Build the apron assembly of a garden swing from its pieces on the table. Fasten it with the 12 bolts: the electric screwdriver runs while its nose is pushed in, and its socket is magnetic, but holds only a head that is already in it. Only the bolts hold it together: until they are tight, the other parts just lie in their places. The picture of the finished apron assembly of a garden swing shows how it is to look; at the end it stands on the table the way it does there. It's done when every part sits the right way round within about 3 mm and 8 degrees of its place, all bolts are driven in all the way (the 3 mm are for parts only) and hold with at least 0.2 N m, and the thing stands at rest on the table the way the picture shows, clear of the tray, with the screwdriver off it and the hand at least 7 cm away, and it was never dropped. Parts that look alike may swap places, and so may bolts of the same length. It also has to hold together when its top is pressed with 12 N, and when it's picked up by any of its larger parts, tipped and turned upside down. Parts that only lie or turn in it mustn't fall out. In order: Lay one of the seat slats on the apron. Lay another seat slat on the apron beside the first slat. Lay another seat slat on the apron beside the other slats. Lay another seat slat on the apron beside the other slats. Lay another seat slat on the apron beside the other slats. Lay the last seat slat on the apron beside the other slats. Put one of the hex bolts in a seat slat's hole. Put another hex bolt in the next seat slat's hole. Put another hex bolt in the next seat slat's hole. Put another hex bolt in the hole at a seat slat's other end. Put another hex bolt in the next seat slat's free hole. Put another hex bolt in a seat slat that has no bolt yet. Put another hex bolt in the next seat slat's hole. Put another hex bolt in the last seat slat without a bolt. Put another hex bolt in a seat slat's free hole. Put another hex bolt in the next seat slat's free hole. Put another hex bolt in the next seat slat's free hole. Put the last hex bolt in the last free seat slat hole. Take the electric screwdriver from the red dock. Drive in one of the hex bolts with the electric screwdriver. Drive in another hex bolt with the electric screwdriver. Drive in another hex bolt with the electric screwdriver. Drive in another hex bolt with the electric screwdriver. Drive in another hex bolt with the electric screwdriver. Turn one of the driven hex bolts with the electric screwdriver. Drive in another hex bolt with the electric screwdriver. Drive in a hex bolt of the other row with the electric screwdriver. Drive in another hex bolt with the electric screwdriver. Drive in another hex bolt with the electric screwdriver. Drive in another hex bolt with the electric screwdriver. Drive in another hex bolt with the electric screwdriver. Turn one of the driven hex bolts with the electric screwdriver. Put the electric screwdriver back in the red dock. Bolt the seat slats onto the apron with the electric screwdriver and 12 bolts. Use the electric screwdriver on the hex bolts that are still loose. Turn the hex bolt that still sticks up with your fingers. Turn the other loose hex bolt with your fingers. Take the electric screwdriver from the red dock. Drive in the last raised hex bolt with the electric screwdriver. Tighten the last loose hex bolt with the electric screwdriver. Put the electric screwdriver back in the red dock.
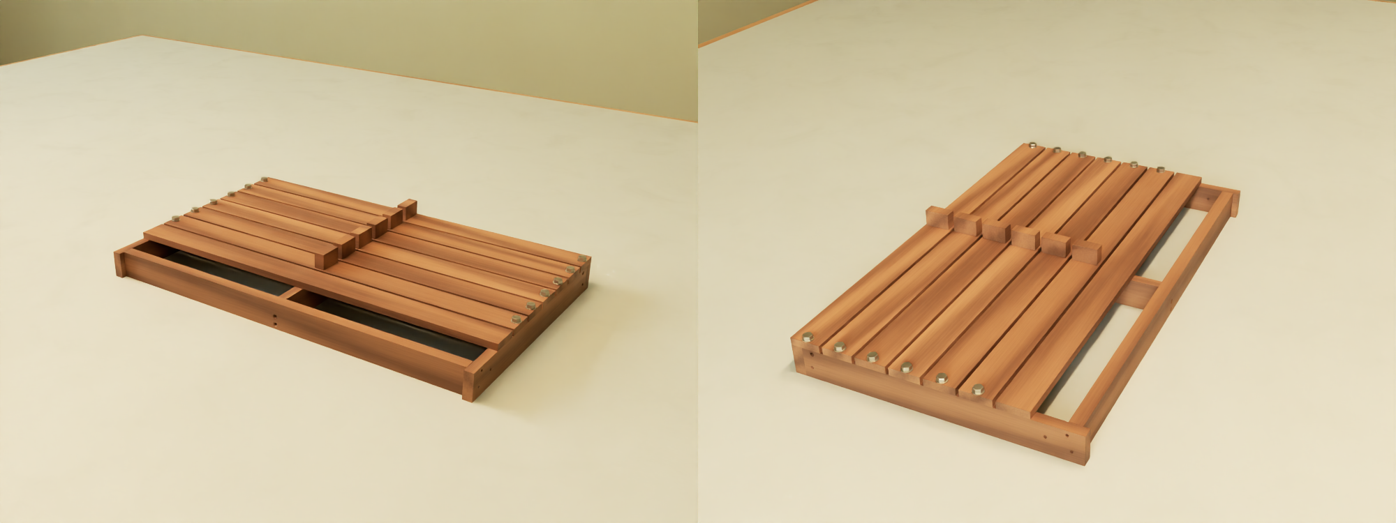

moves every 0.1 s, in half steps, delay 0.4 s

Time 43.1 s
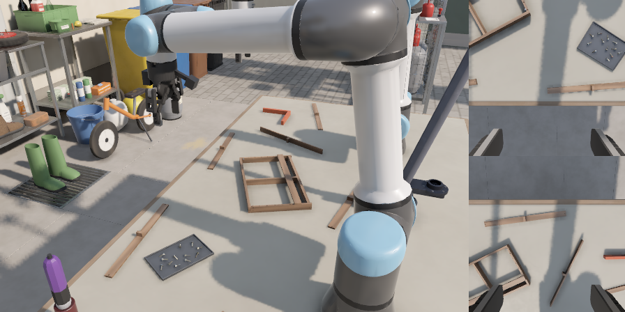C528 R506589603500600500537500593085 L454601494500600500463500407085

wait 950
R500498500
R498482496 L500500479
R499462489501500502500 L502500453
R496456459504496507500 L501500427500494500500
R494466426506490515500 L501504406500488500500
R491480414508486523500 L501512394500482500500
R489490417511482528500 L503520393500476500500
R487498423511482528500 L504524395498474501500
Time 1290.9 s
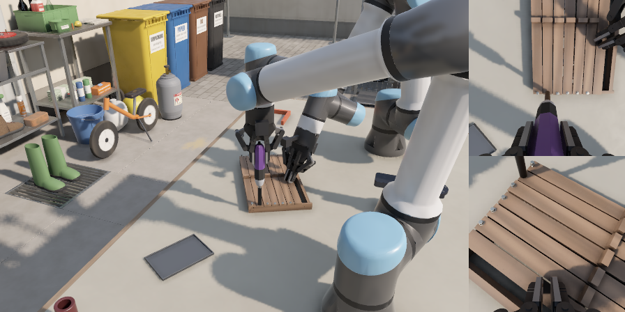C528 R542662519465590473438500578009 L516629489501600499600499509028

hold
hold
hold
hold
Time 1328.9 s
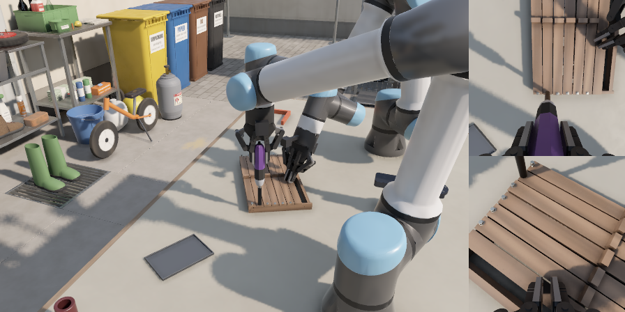C528 R541662519465590473438500578009 L516629489501600499600499509028

hold
hold
hold
hold
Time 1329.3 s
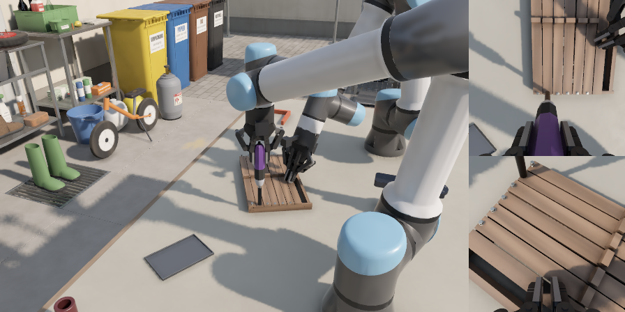C528 R541662519465590473438500578009 L516629489501600499600499509028

hold
hold
hold
hold
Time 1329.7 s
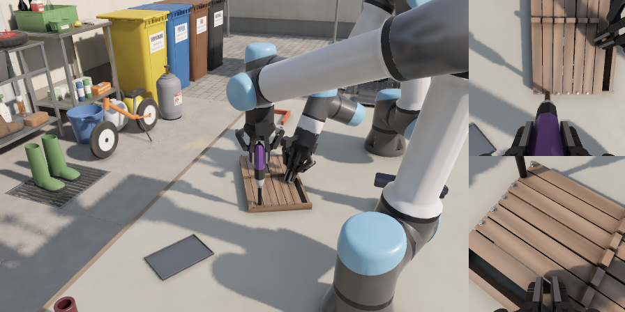C528 R541662519465590473438500578009 L516629489501600499600499509028

hold
hold
hold
hold
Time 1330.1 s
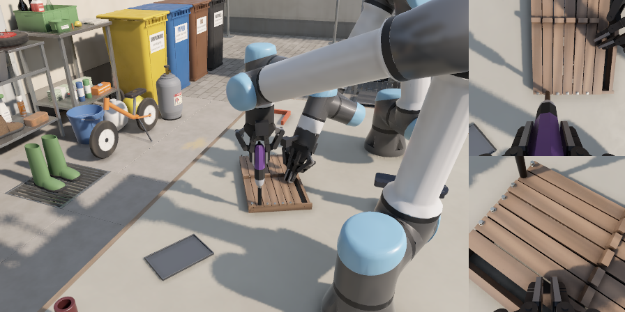C528 R541662519465590473438500578009 L516629489501600499600499509028

hold
hold
hold
hold
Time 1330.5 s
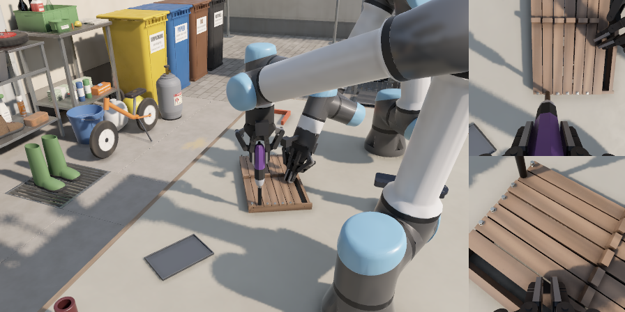C528 R541662519465590473438500578009 L516629489501600499600499509028

hold
hold
hold
hold
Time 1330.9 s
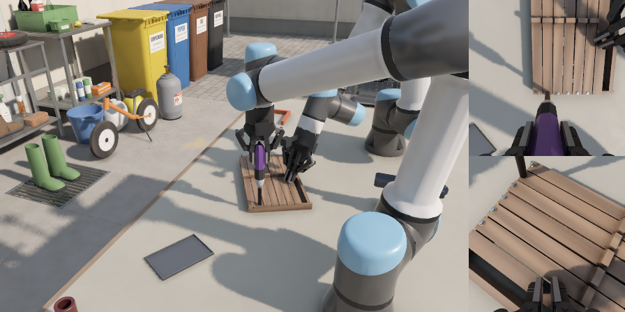C528 R541662519465590473438500578009 L516629489501600499600499509028

hold
hold
hold
hold
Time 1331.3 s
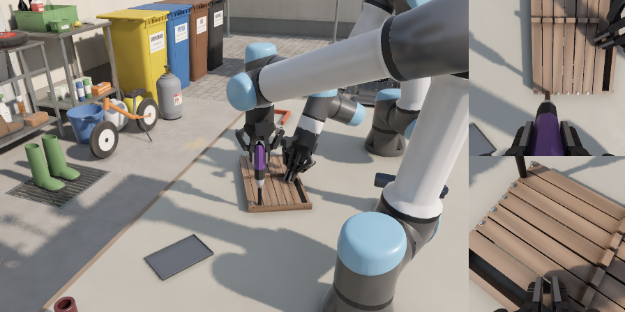C528 R541662519465590473438500578009 L516629489501600499600499509028

hold
hold
hold
hold
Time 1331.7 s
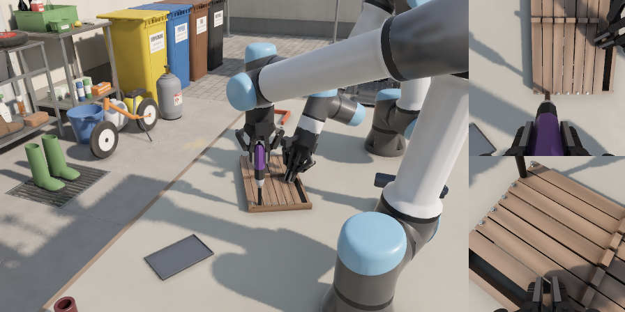C528 R541662519465590473438500578009 L516629489501600499600499509028

hold
hold
hold
hold
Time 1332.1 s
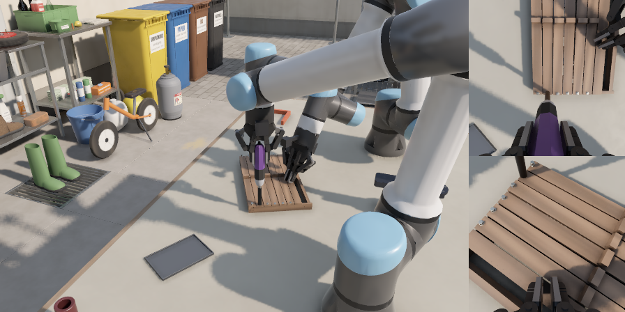C528 R541662519465590473438500578009 L516629489501600499600499509028

hold
hold
hold
hold
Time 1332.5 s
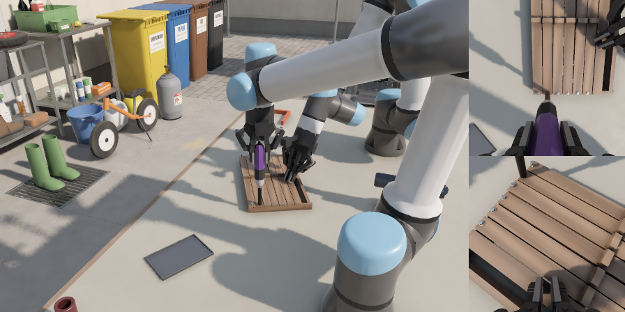C528 R541662519465590473438500578009 L516629489501600499600499509028

hold
hold
hold
hold
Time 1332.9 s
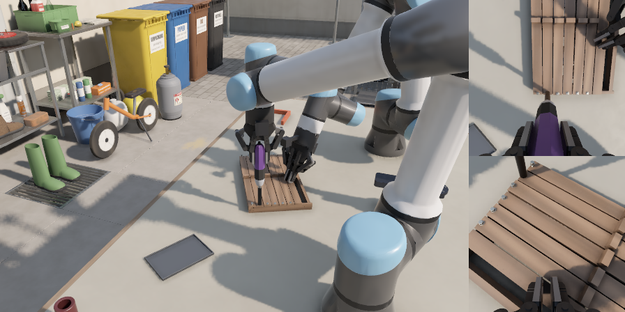C528 R541662519465590473438500578009 L516629489501600499600499509028

hold
hold
hold
hold
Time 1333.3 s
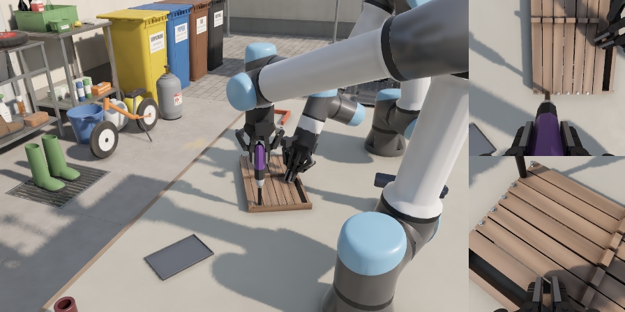C528 R541662519465590473438500578009 L516629489501600499600499509028

hold
hold
hold
hold
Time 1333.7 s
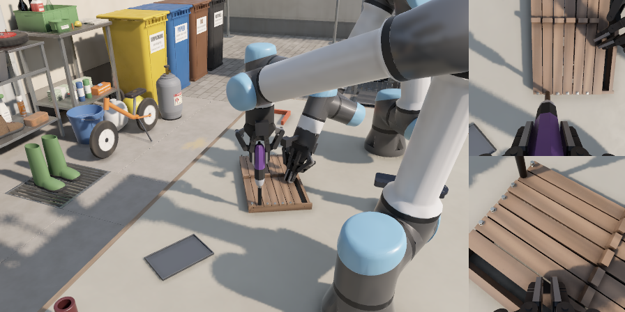C528 R541662519465590473438500578009 L516629489501600499600499509028

hold
hold
hold
hold
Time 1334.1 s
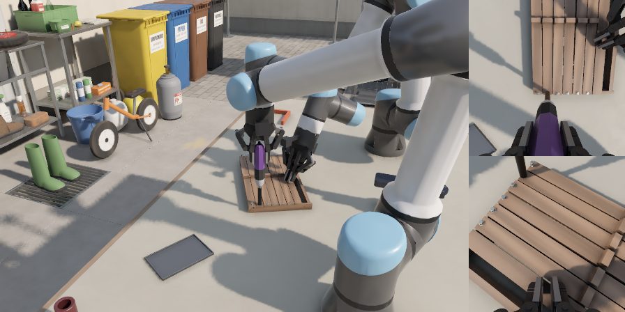C528 R541662519465590473438500578009 L516629489501600499600499509028

hold
hold
hold
hold
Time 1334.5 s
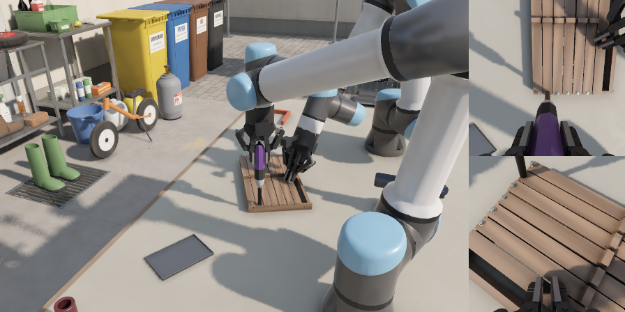C528 R541662519465590473438500578009 L516629489501600499600499509028

hold
hold
hold
hold
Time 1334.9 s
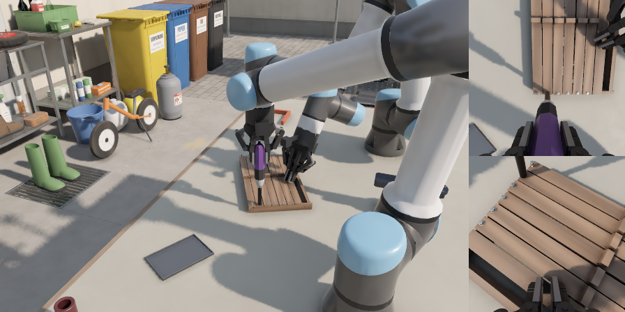C528 R541662519465590473438500578009 L516629489501600499600499509028

hold
hold
hold
hold
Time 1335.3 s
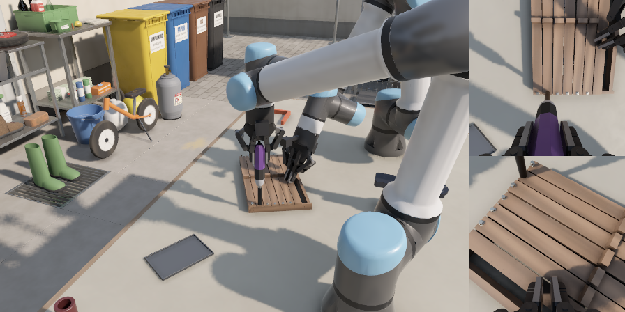C528 R541662519465590473438500578009 L516629489501600499600499509028

hold
hold
hold
hold
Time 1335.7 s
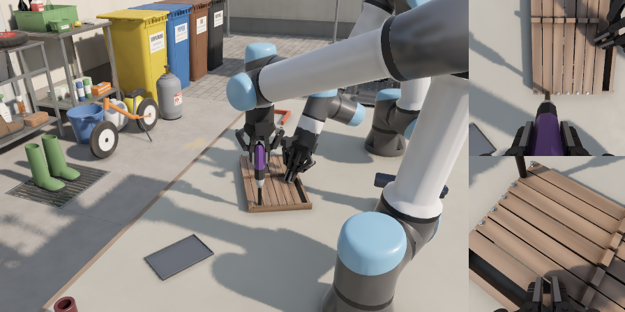C528 R541662519465590473438500578009 L516629489501600499600499509028

hold
hold
hold
hold
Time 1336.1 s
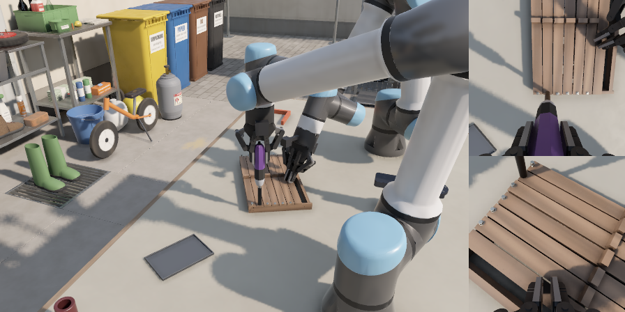C528 R541662519465590473438500578009 L516629489501600499600499509028

hold
hold
hold
hold
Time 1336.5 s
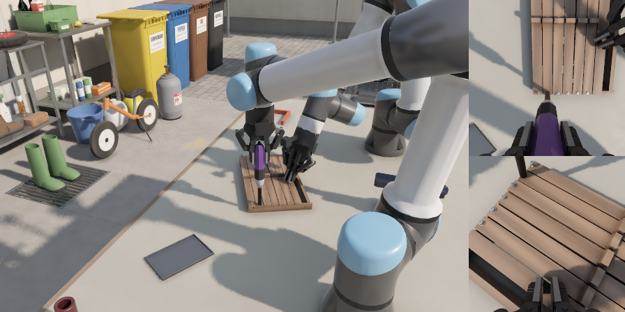C528 R541662519465590473438500578009 L516629489501600499600499509028

hold
hold
hold
hold
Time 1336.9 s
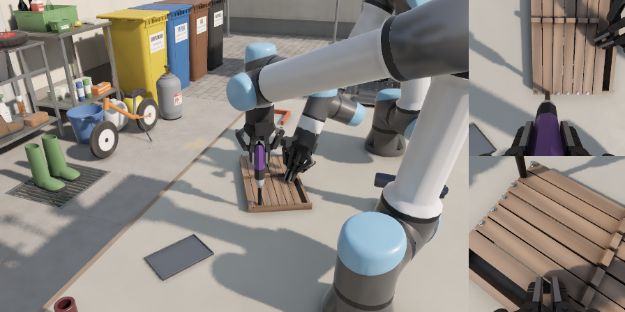C528 R541662519465590473438500578009 L516629489501600499600499509028

hold
hold
hold
hold
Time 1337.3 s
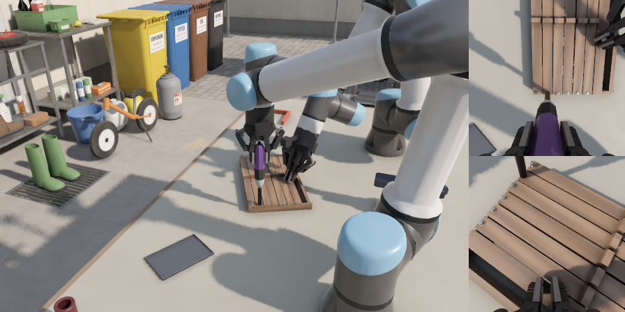C528 R541662519465590473438500578009 L516629489501600499600499509028

hold
hold
hold
hold
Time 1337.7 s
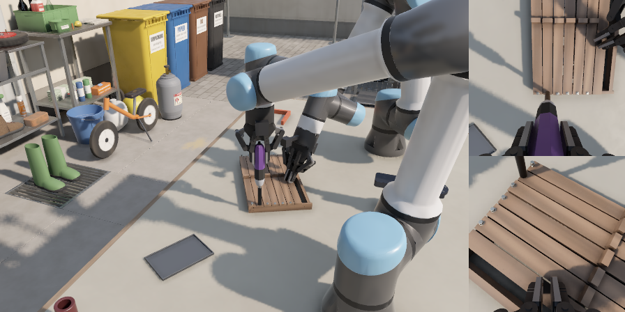C528 R541662519465590473438500578009 L516629489501600499600499509028

hold
hold
hold
hold
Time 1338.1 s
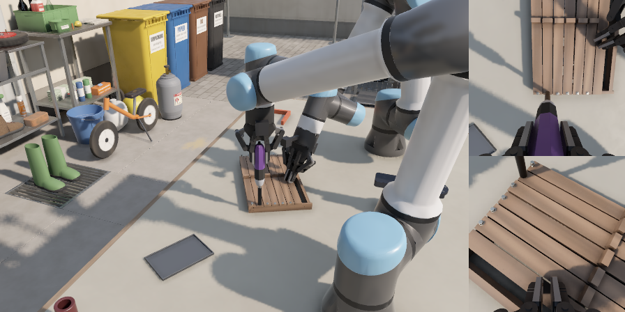C528 R541662519465590473438500578009 L516629489501600499600499509028

hold
hold
hold
hold
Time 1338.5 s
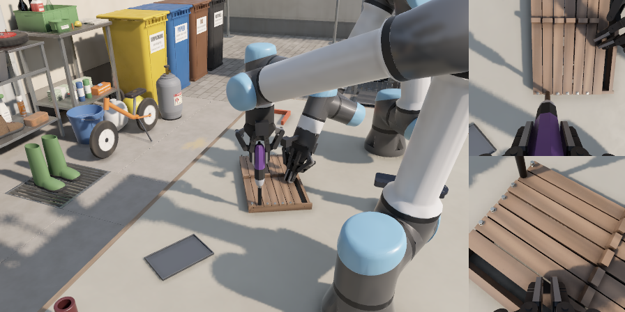C528 R541662519465590473438500578009 L516629489501600499600499509028

hold
hold
hold
hold
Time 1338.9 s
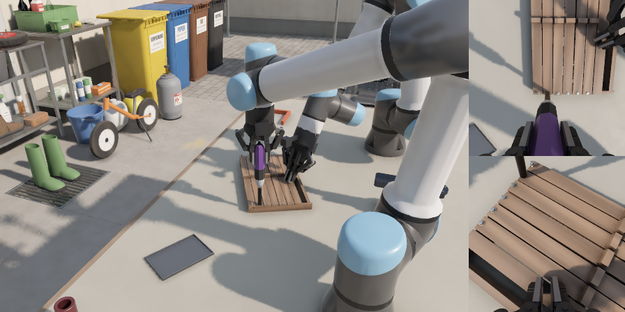C528 R541662519465590473438500578009 L516629489501600499600499509028

L502508499
L502500499
L500490500
L500484500
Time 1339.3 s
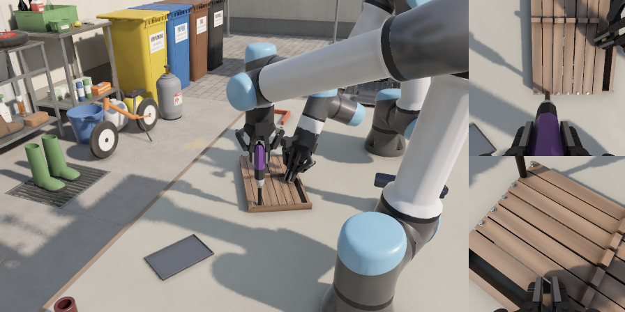C528 R541662519465590473438500578009 L516629489501600499600499509028

L500482500
L502484499
L508490498
L517494498501500502500
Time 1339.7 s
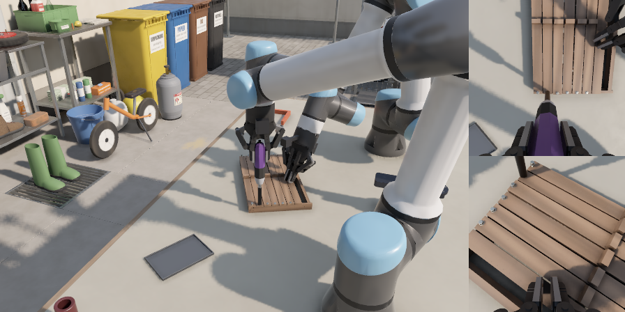C528 R541662519465590473438500578009 L516627489500600500600500509028

L522496499
L524498498503500501500
L521502497503500501500
L515502499
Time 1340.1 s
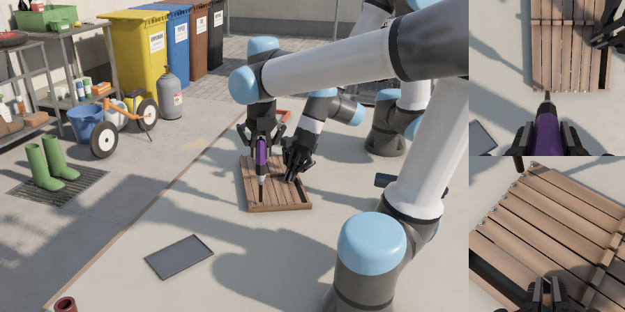C528 R541662519465590473438500578009 L518625488499600500600500509028

L507500501
hold
hold
hold
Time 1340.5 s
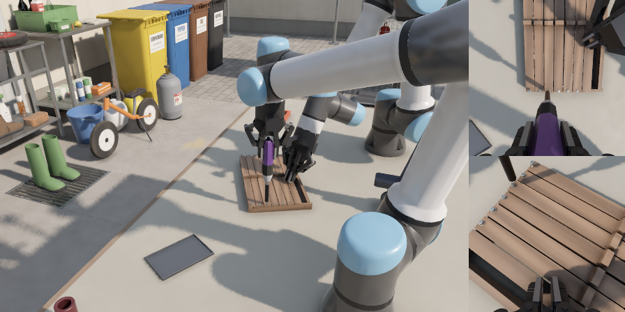C528 R541662519465590473438500578009 L522625488498600502600501509028

hold
hold
hold
hold
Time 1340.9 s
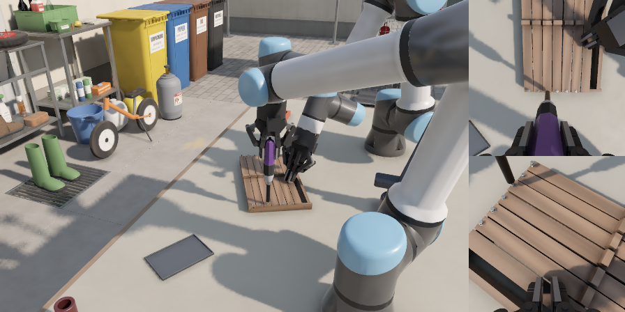C528 R541662519465590473438500578009 L522625488499600502600501509028

hold
hold
hold
hold
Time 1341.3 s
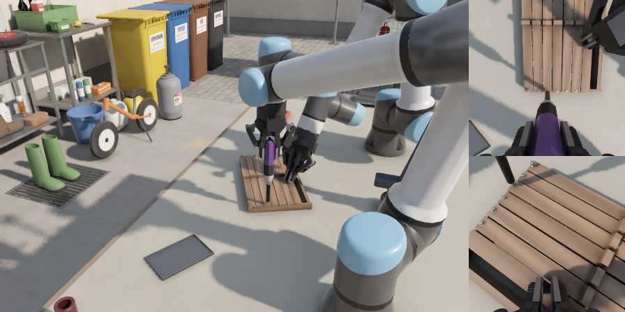C528 R541662519465590473438500578009 L522625488499600502600501509028

hold
hold
hold
hold
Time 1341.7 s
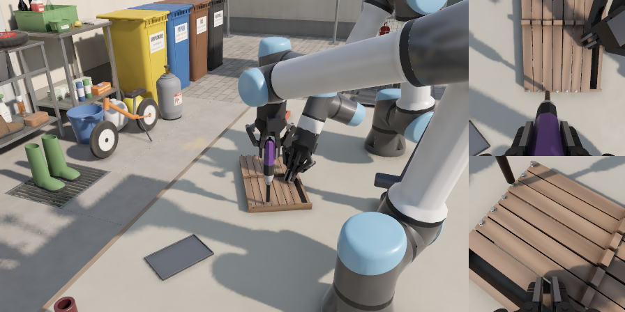C528 R541662519465590473438500578009 L522625488499600502600501509028

hold
hold
hold
hold
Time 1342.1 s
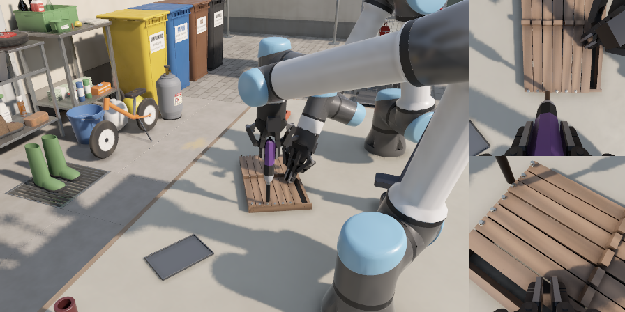C528 R541662519465590473438500578009 L522625488499600502600501509028

hold
hold
hold
hold
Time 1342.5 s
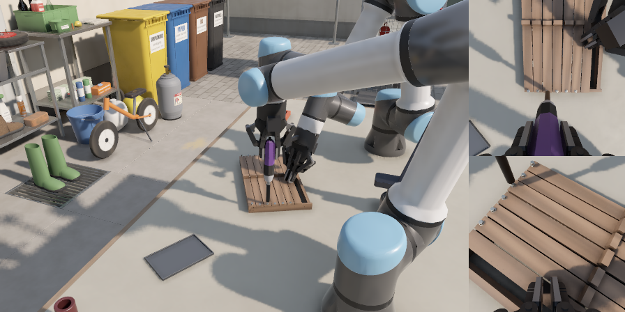C528 R541662519465590473438500578009 L522625488499600502600501509028

hold
hold
hold
hold
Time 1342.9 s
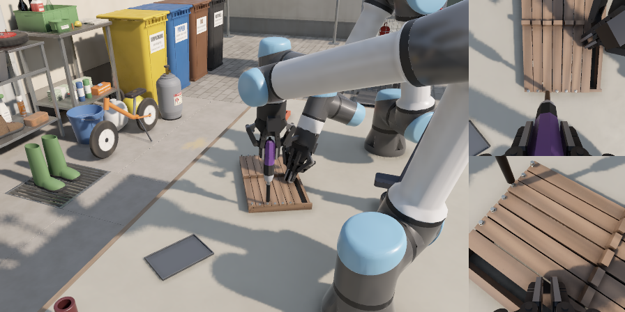C528 R541662519465590473438500578009 L522625488499600502600501509028

hold
hold
hold
hold
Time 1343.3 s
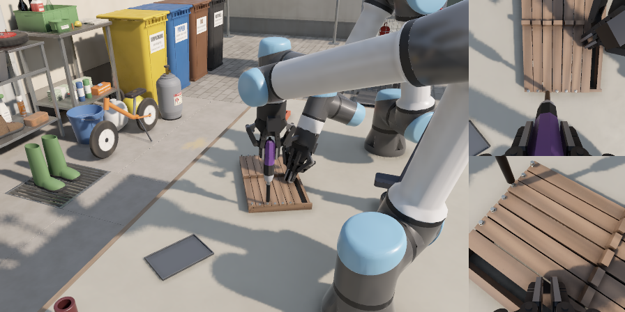C528 R541662519465590473438500578009 L522625488499600502600501509028

hold
hold
hold
hold
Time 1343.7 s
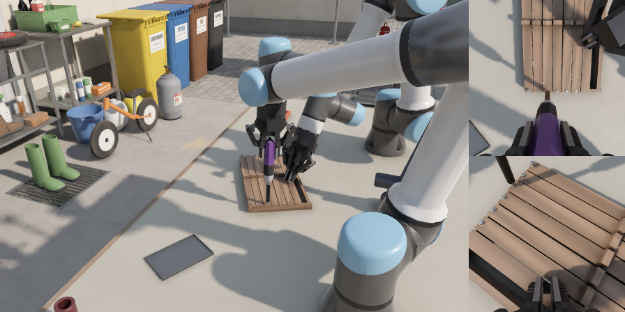C528 R541662519465590473438500578009 L522625488499600502600501509028

hold
hold
hold
hold
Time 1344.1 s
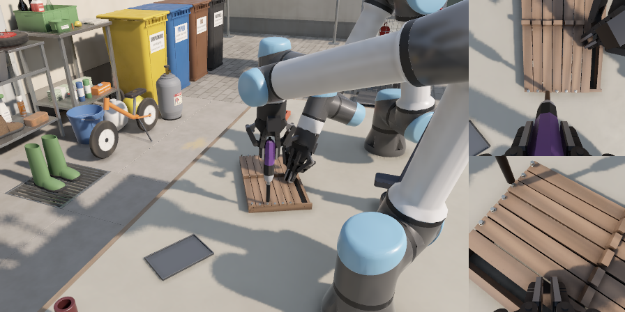C528 R541662519465590473438500578009 L522625488499600502600501509028

hold
hold
hold
hold
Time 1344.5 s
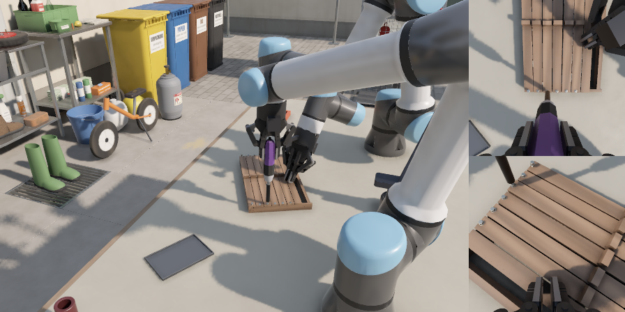C528 R541662519465590473438500578009 L522625488499600502600501509028

hold
hold
hold
hold
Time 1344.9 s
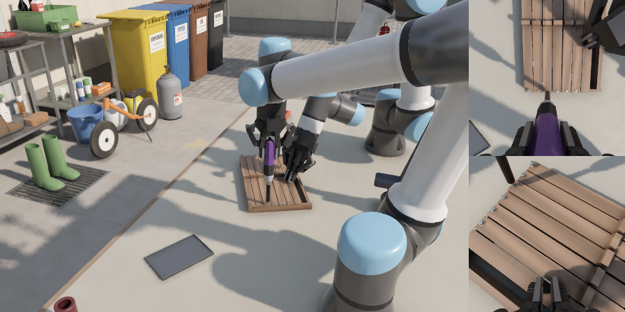C528 R541662519465590473438500578009 L522625488499600502600501509028

hold
hold
hold
hold
